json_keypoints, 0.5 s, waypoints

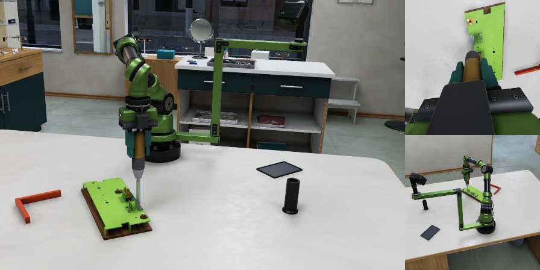R 493 49 197, 0 0 -100, 53 -85 0, 35. Camera 1586 345 612, -95 -10 -31, -12 99 4
{"arm": {"points": [493.6, 48.8, 317.2, 478.8, 71.9, 197.2, 508.0, 25.3, 197.2]}}

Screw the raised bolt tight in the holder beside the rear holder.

{"arm": {"points": [492.2, 47.9, 320.6, 487.0, 56.7, 200.6, 497.6, 39.7, 200.6]}}
